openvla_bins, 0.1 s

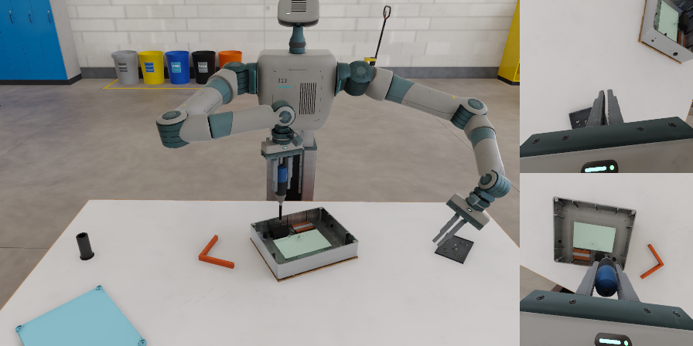R 72 44 1328, 1 89 45, -92 18 -34, 37. L 615 234 1338, -51 77 39, -65 -64 41, 7. Base. Camera 896, -1 -89 -46

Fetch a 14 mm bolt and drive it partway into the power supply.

122 131 135 128 128 128 0 139 126 133 117 150 133 17 128 128 128
